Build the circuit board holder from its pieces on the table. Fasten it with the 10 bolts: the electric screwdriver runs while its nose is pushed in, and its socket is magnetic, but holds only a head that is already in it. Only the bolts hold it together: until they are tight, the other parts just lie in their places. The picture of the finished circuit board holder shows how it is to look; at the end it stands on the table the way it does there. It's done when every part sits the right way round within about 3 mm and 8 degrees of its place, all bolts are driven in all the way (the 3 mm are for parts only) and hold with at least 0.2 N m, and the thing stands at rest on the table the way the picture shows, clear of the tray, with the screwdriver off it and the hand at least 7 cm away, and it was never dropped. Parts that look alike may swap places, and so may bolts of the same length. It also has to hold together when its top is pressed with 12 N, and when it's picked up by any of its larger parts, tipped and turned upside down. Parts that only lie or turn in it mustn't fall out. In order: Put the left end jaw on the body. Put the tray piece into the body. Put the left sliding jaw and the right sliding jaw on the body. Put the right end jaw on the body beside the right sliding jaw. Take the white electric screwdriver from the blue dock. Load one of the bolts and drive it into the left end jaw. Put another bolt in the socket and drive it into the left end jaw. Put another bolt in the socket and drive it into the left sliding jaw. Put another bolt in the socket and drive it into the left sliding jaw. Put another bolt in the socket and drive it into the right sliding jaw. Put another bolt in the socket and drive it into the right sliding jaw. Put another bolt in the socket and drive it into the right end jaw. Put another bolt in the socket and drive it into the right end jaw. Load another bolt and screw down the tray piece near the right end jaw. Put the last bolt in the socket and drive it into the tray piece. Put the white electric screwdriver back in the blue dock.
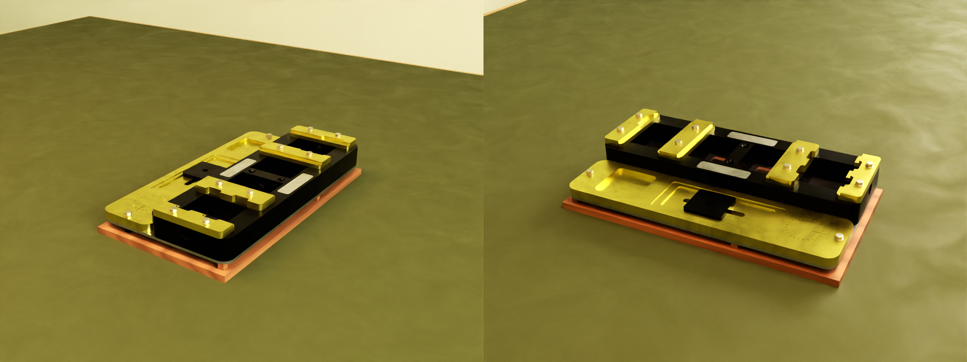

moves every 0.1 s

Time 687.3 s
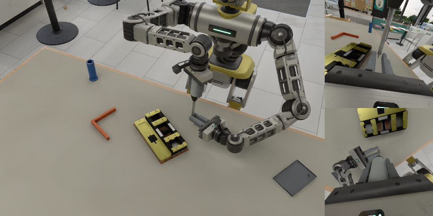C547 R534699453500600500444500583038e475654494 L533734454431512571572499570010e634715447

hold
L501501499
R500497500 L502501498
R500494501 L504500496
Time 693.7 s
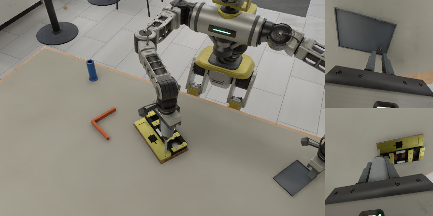C547 R506714417500600500444500583038e485663486 L649754397501600500581499558018e678679459

hold
hold
hold
hold
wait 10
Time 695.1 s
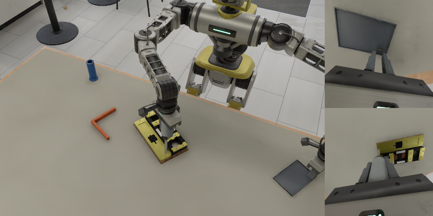C547 R506714417500600500444500583038e485663486 L649754397501600500581499558018e678679459

hold
hold
hold
hold
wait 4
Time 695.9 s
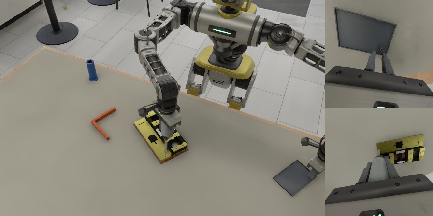C547 R506714417500600500444500583038e485663486 L649754397501600500581499558018e678679459

hold
hold
hold
hold
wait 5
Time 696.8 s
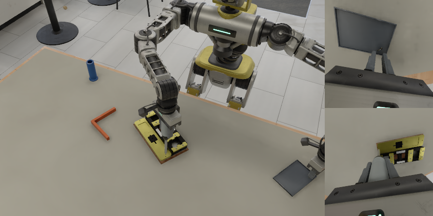C547 R506714417500600500444500583038e485663486 L649754397501600500581499558018e678679459

hold
hold
hold
hold
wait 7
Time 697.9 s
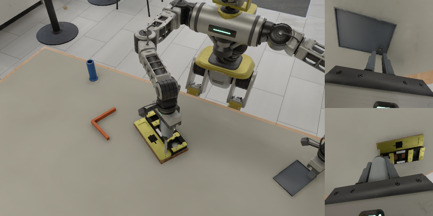C547 R506714417500600500444500583038e485663486 L649754397501600500581499558018e678679459

hold
hold
hold
hold
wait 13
